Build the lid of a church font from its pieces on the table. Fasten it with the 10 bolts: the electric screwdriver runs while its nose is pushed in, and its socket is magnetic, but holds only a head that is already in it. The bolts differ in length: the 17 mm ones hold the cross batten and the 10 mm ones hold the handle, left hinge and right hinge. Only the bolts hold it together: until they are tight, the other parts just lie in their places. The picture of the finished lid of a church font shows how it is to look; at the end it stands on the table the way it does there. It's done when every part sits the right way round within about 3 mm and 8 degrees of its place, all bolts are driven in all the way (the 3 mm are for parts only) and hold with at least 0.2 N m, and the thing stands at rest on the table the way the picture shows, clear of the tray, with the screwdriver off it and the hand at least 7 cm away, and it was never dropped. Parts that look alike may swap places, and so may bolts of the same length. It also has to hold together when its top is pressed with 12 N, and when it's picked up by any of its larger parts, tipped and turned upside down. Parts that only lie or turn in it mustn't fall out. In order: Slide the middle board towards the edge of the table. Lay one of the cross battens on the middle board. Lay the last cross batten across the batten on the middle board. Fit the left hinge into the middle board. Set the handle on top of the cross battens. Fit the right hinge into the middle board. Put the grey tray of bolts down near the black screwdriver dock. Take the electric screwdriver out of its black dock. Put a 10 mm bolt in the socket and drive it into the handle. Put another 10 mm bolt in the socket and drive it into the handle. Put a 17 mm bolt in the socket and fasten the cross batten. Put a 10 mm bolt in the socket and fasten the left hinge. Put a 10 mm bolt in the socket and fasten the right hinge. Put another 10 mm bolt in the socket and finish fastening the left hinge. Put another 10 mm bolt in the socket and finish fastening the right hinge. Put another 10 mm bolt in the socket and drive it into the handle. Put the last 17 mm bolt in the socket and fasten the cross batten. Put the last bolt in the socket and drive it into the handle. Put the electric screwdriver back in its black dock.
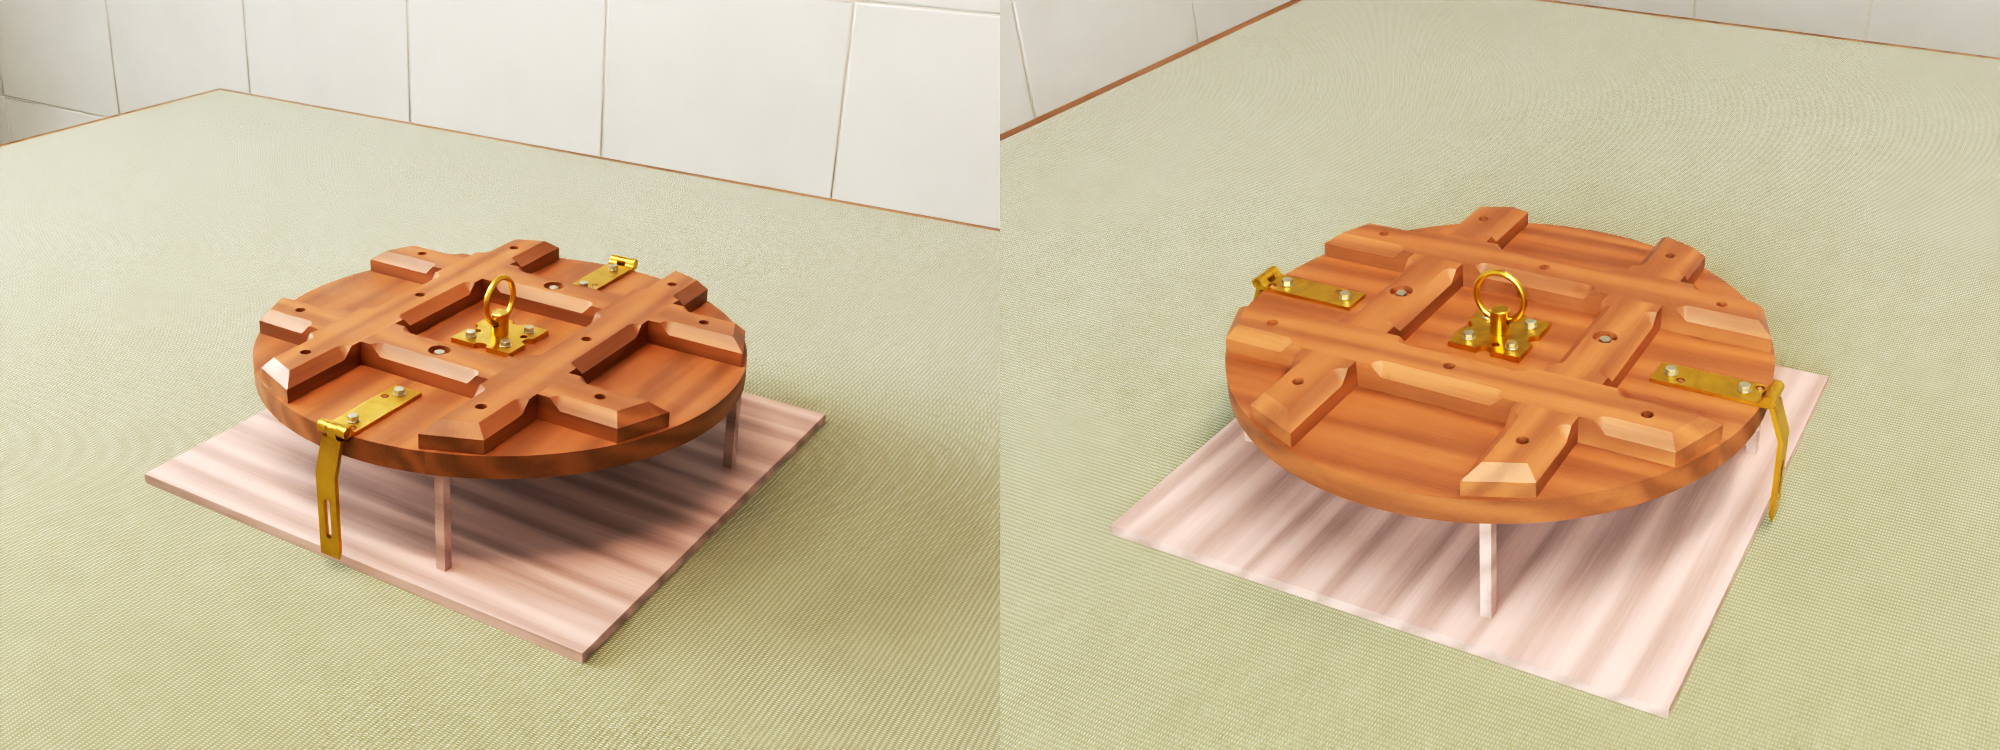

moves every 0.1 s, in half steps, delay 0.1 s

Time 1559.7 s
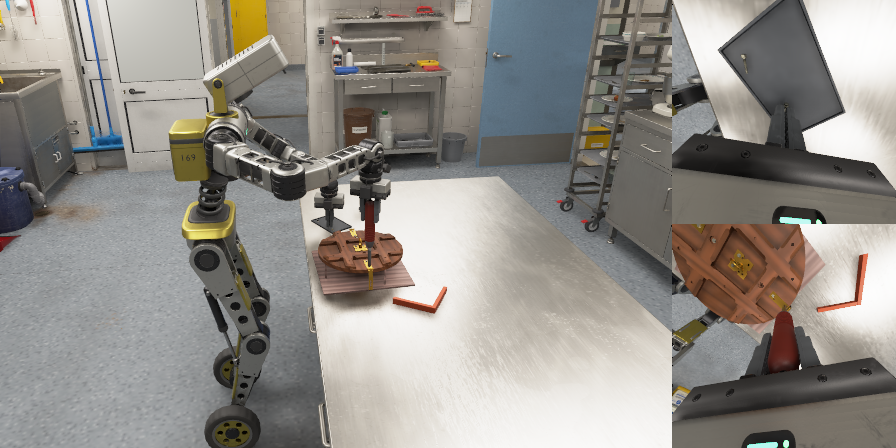C525 R522672628500600500592500461031e468623580 L489728740500600500599500485002e438666789

L509458485483534491500
R500510500 L510468477476552488500
L513478472468566486500
L514486468467572482500
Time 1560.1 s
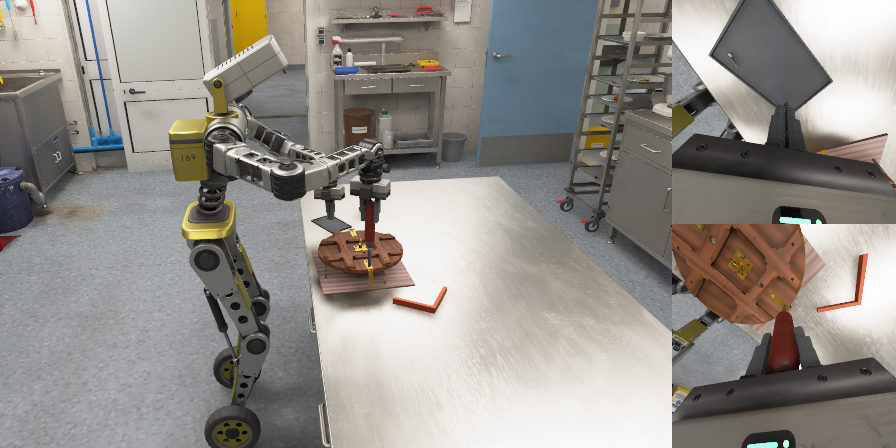C525 R522673628500600500592500461031e468623580 L491720736505599485590489458002e437662793

R500510500 L516488468466572476500
L513486470467572470500
L513486470468570464500
R500510500 L513486470469566458500
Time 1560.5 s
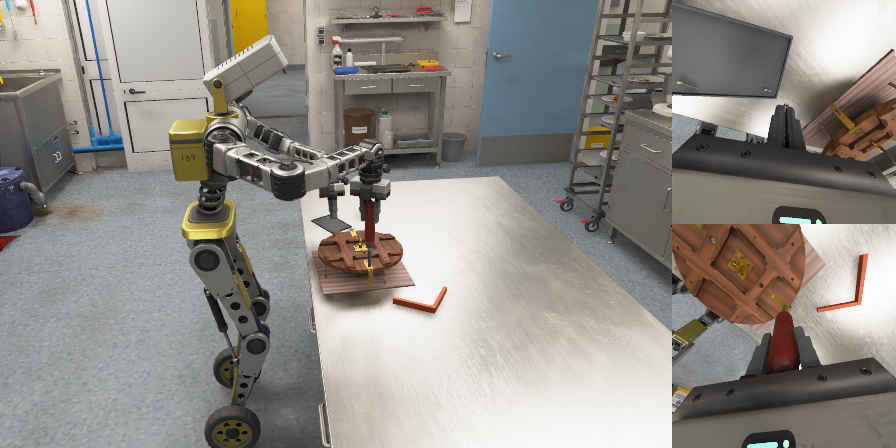C525 R522673628500600500592500461031e468623580 L494716729508589455546456423002e433660797

L513484470467564456500
L513484472470562452500
L515484472471558446500
R500510500 L513484472470554440500
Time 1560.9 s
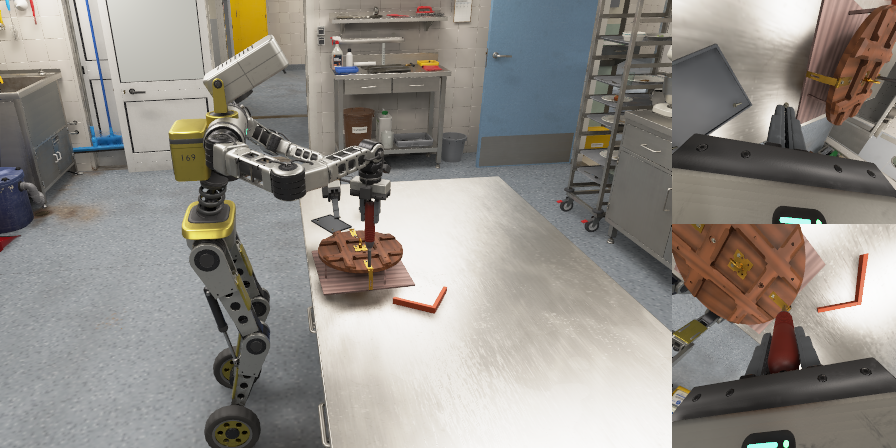C525 R522673628500600500592500461031e468623580 L497713723511574434497434425002e431662797

L513482470471550436500
L511482470471548434500
R500510500 L511482472471544432500
L513484472472538428500
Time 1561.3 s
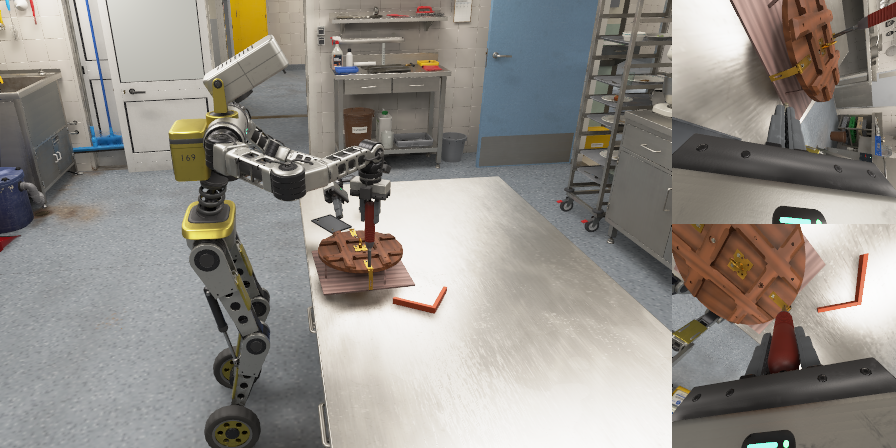C525 R522673628500600500592500461031e468623580 L500709717513552415441435452002e428668793

L513484474473530424500
R500510500 L512484476473524424500
L510482477474522426500
L508482479477518435500
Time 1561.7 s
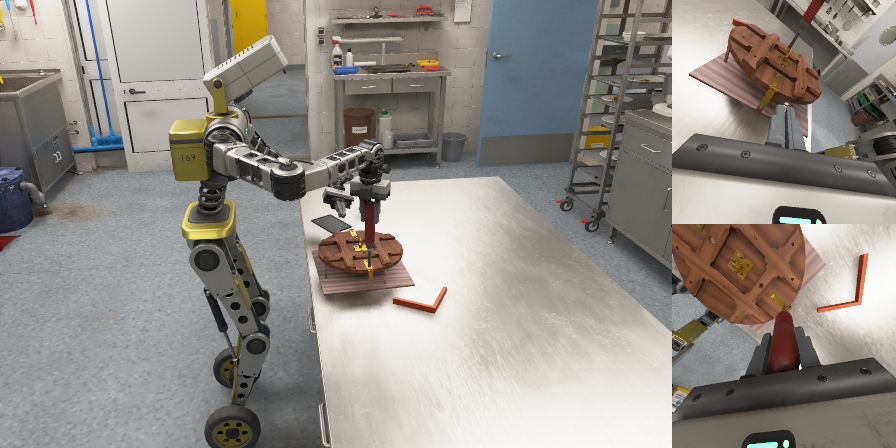C525 R522673628500600500592500461031e468623580 L502705712515525404407471478002e426676785

L507488485484512452500
L504494491491508472500
L503496494496504487500
hold
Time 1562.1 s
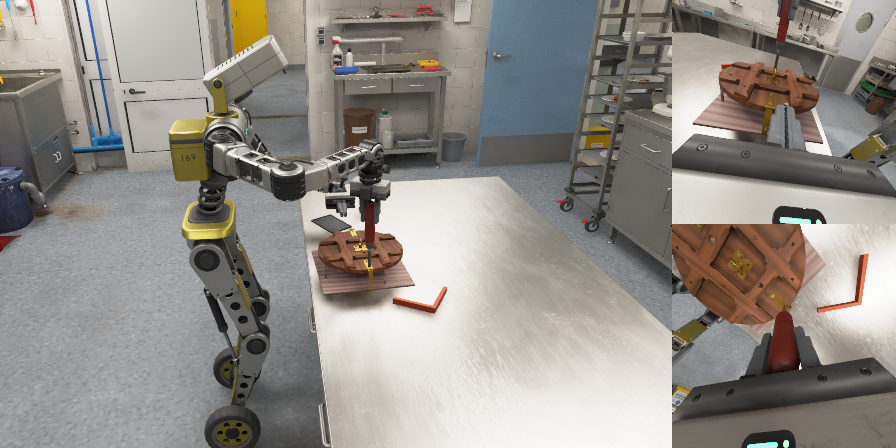C525 R522673628500600500592500461031e468623580 L503703709512510401401500488002e428681777

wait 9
R500508500
R500504500
R500498500
R500490500
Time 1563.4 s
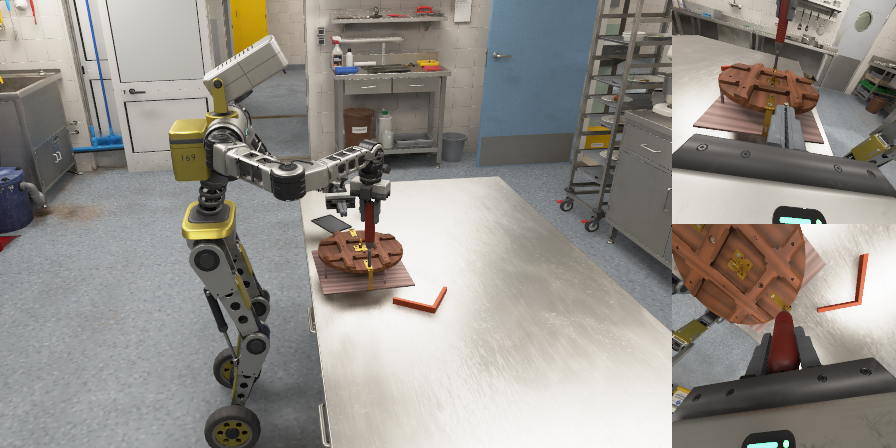C525 R522673628500600500592500461031e468623580 L503703709512510401401500488002e428681777

R499476506
R497454516
R491442537
R485450562
